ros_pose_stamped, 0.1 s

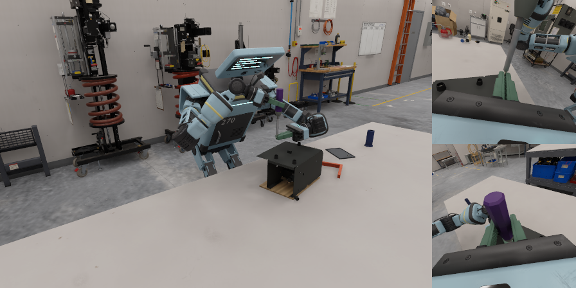R 546 -77 377, 54 75 -38, 82 -58 0, 27. L 543 -76 225, -24 -96 -14, -97 24 0, 2. Base. Camera 1352 -924 624, -79 50 -35, 54 84 -4
right_pose: {position: {x: 0.5464, y: -0.0774, z: 0.3767}, orientation: {x: -0.737, y: -0.382, z: -0.495, w: 0.255}}
right_gripper: {position: 0.0273}
left_pose: {position: {x: 0.5432, y: -0.0756, z: 0.2247}, orientation: {x: 0.466, y: -0.593, z: 0.403, w: 0.518}}
left_gripper: {position: 0.0018}
base: {forward: 0.0000, left: 0.0000, turn_left: 0.000}

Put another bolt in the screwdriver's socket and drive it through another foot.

right_pose: {position: {x: 0.5449, y: -0.0771, z: 0.3758}, orientation: {x: -0.737, y: -0.381, z: -0.496, w: 0.256}}
right_gripper: {position: 0.0000}
left_pose: {position: {x: 0.5430, y: -0.0759, z: 0.2259}, orientation: {x: 0.465, y: -0.593, z: 0.404, w: 0.519}}
left_gripper: {position: 0.0028}
base: {forward: -0.0001, left: 0.0001, turn_left: 0.000}
